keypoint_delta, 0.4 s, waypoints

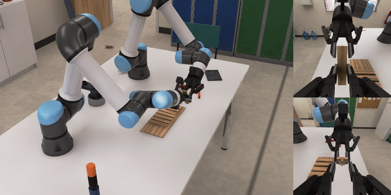R 166 813 1348, 42 42 81, 89 -1 -45, 34. L 193 833 1400, -41 43 -80, -89 0 46, 22. Camera 1013, -1 52 85, 100 2 0

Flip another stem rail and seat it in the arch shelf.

R476493466497499503511512485 L490491495504528519492523518
